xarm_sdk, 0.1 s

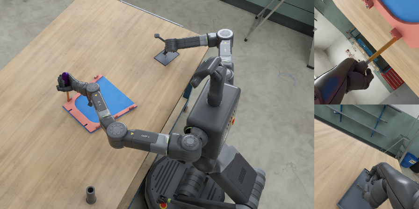R 465 -508 32, 24 -4 -97, -5 -100 3, 0, tips 17 36 107, 19 58 108, 6 43 74, -10 40 66, -21 39 60. L 822 145 153, 78 62 -9, -60 78 16, 0, tips 35 -62 104, 20 -35 71, 5 -34 71, -9 -30 67, -21 -29 65. Base. Camera 2 1030 1631, 17 -57 -80, -89 -43 12
right.set_servo_cartesian([465.0, -508.1, 32.3, 178.1, -13.8, -2.4])
right.set_gripper_position(0)
right.move_thumb(17.2, 35.8, 106.6)
right.move_index(18.7, 58.2, 107.9)
right.move_middle(5.8, 43.4, 74.2)
right.move_ring(-10.0, 40.0, 66.0)
right.move_little(-21.1, 38.8, 59.7)
left.set_servo_cartesian([822.1, 144.8, 153.3, 120.7, 79.3, 158.5])
left.set_gripper_position(0)
left.move_thumb(35.5, -61.8, 103.6)
left.move_index(19.6, -35.3, 70.9)
left.move_middle(5.5, -34.0, 70.7)
left.move_ring(-8.8, -29.8, 67.2)
left.move_little(-21.3, -28.5, 65.2)
base.move(0.0, 0.0, 0.0)

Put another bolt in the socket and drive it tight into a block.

right.set_servo_cartesian([465.0, -508.3, 32.0, 178.2, -13.8, -2.4])
right.move_thumb(17.2, 35.9, 105.9)
right.move_index(17.8, 58.5, 107.8)
right.move_middle(6.2, 43.3, 73.7)
right.move_ring(-10.1, 40.0, 66.1)
right.move_little(-20.9, 38.8, 59.8)
left.set_servo_cartesian([821.1, 144.6, 147.1, 116.6, 79.2, 154.3])
left.move_thumb(34.3, -64.1, 102.6)
left.move_index(21.0, -44.3, 56.9)
left.move_middle(5.3, -42.2, 55.9)
left.move_ring(-9.8, -40.6, 51.4)
left.move_little(-21.3, -39.5, 47.2)
base.move(-0.2, 0.0, 0.0)
